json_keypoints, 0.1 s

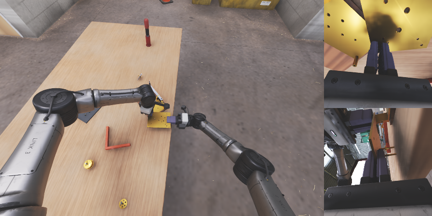R 537 15 39, -11 99 0, 1 1 -100, 3. L 562 133 56, -1 0 -100, -98 19 1, 6. Base. Head 8 60. Camera 226 10 711, 50 7 -87, 14 -99 0
{"right": {"points": [550.0, -104.0, 38.9, 536.5, 15.2, 50.8, 536.8, 15.3, 28.0]}, "left": {"points": [563.0, 132.6, 176.3, 549.3, 135.2, 56.4, 575.0, 130.2, 56.2]}, "base": [0.0, 0.0, 0.000], "head": [0.145, 1.045]}

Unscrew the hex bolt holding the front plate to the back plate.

{"right": {"points": [550.5, -104.1, 39.5, 537.0, 15.2, 49.5, 537.1, 15.2, 29.5]}, "left": {"points": [561.7, 132.5, 177.3, 545.8, 132.9, 57.3, 578.0, 132.4, 57.3]}}
